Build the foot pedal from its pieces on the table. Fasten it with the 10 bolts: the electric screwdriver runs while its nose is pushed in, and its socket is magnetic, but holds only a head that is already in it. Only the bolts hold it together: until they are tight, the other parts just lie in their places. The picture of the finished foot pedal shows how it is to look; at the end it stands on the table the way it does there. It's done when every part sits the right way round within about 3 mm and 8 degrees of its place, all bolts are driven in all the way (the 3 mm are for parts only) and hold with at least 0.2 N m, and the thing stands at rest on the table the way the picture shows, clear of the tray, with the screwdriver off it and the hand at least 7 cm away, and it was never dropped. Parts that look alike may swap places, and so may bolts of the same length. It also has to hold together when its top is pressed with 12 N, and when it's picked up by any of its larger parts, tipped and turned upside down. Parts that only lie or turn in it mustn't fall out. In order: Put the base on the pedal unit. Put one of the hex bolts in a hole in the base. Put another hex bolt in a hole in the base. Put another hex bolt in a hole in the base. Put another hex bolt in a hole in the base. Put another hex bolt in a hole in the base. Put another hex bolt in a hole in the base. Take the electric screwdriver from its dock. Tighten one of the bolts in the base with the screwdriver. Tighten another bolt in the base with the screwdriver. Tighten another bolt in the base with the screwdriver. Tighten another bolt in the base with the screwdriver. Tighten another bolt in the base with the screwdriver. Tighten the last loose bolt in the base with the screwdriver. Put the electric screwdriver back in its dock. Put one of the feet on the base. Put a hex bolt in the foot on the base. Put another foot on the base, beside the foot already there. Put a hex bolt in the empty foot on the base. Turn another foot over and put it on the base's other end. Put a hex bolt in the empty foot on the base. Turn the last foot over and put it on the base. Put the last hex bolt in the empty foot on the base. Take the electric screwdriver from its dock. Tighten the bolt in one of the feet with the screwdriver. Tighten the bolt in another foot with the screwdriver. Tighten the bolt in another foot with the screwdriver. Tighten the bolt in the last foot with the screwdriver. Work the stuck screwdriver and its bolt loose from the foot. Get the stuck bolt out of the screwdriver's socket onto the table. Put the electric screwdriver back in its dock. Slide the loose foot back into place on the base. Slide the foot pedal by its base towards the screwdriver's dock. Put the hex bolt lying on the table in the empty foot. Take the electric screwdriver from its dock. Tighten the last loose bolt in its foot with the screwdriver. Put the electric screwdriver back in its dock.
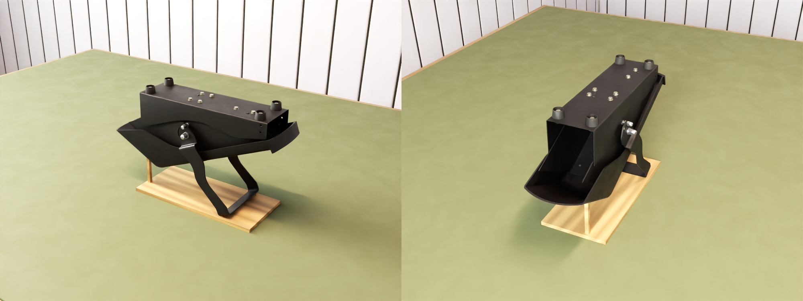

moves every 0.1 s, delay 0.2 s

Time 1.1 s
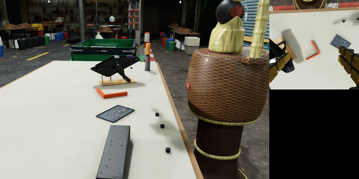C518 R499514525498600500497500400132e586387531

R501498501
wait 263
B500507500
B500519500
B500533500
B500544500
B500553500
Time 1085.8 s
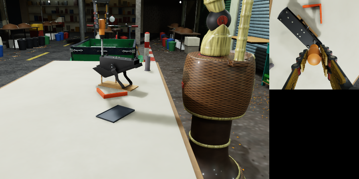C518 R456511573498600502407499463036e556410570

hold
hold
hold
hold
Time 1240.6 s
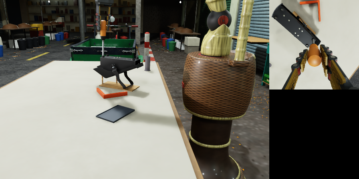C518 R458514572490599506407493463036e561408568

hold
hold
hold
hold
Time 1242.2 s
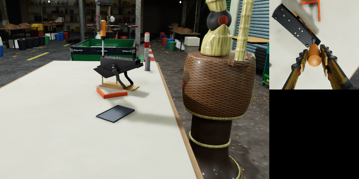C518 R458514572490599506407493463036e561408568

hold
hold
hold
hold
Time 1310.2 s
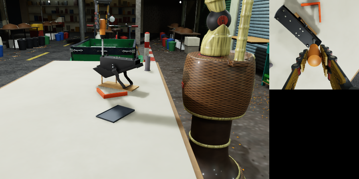C518 R457512572493600505407496463036e559409569

hold
hold
hold
hold
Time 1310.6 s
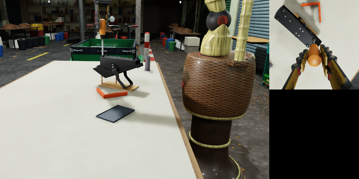C518 R457512572493600504407495463036e559409569

hold
hold
hold
hold
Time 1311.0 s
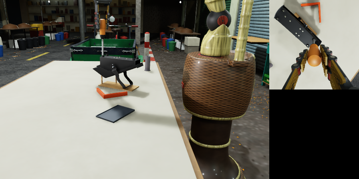C518 R457512572493600504407495463036e559409569

hold
hold
hold
hold
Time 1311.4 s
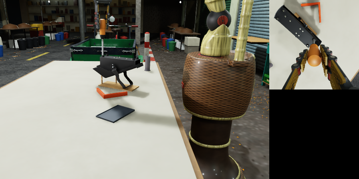C518 R457512572493600504407495463036e559409569

hold
hold
hold
hold
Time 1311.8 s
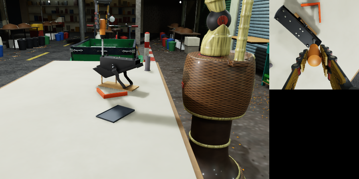C518 R457512572493600504407495463036e559409569

hold
hold
hold
hold
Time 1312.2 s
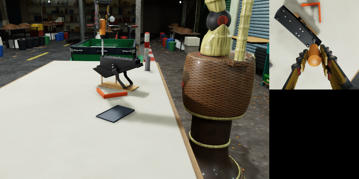C518 R457512572493600504407495463036e559409569

hold
hold
hold
hold
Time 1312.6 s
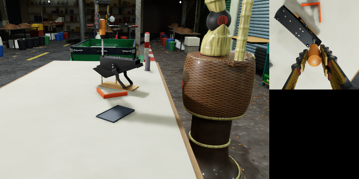C518 R457512572493600505407496463036e559409569

hold
hold
hold
hold
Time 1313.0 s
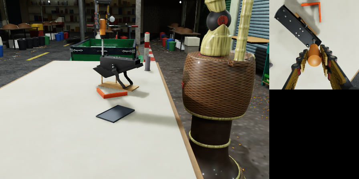C518 R457512572493600505407496463036e559409569

hold
hold
hold
hold
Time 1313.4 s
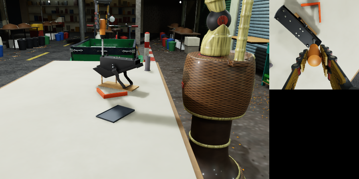C518 R457512572493600504407495463036e559409569

hold
hold
hold
hold
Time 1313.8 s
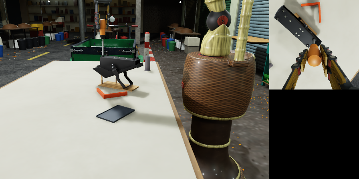C518 R457512572493600504407495463036e559409569

hold
hold
hold
hold
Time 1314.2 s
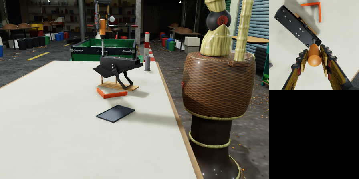C518 R457512572493600504407495463036e559409569

hold
hold
hold
hold
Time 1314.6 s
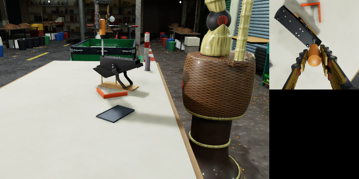C518 R457512572493600504407495463036e559409569

hold
hold
hold
hold
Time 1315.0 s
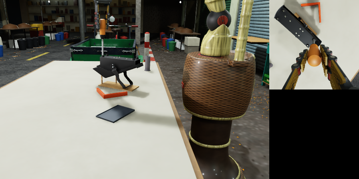C518 R457512572493600504407495463036e559409569

hold
hold
hold
hold
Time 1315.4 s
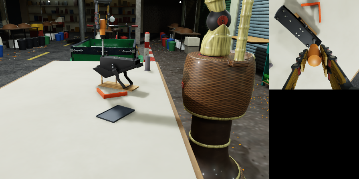C518 R457512572493600504407495463036e559409569

hold
hold
hold
hold
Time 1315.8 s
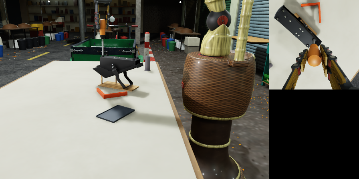C518 R457512572493600504407495463036e559409569

hold
hold
hold
hold
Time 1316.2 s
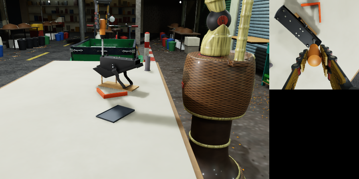C518 R457512572493600504407495463036e559409569

hold
hold
hold
hold
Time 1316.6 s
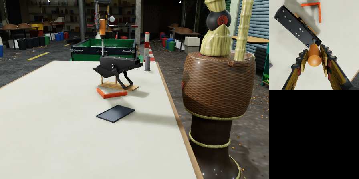C518 R457512572493600504407495463036e559409569

hold
hold
hold
hold
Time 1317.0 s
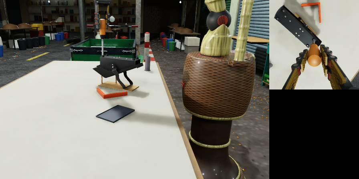C518 R457512572493600504407495463036e559409569

hold
hold
hold
hold
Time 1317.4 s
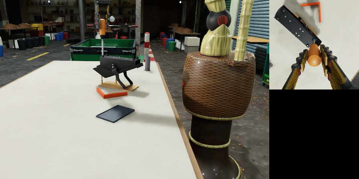C518 R457512572493600505407496463036e559409569

hold
hold
hold
hold
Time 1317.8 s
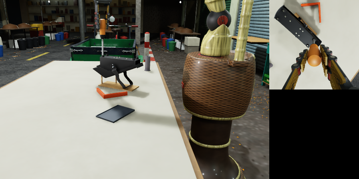C518 R457512572493600504407495463036e559409569

hold
hold
hold
hold
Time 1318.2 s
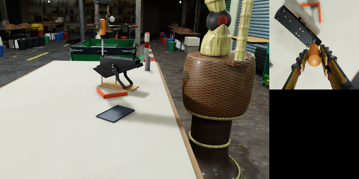C518 R457512572493600504407495463036e559409569

hold
hold
hold
hold
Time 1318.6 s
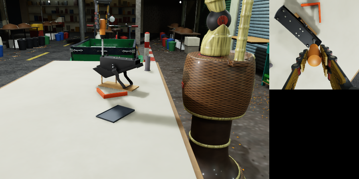C518 R457512572493600504407496463036e559409569

hold
hold
hold
hold
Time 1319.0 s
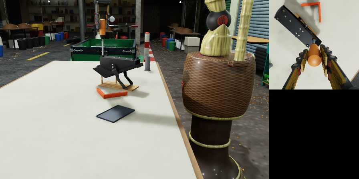C518 R457512572493600504407496463036e559409569

hold
hold
hold
hold
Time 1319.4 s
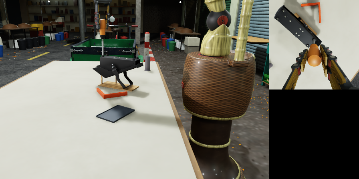C518 R457512572493600504407495463036e559409569

hold
hold
hold
hold
